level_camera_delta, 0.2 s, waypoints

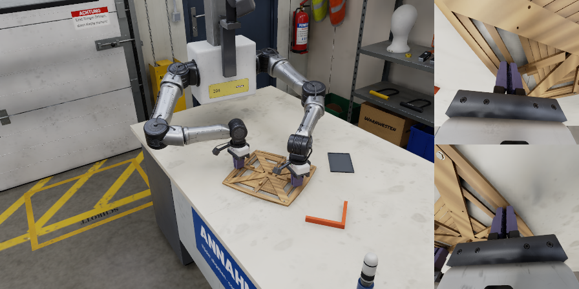R 41 870 1298, 1 100 0, -51 0 86, 5. L 263 870 1152, 0 100 0, -31 0 95, 5. Base. Camera 896, -3 51 86, 100 6 0

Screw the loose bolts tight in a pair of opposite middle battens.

R498500503500526500501 L500500500500501500514 B500500500
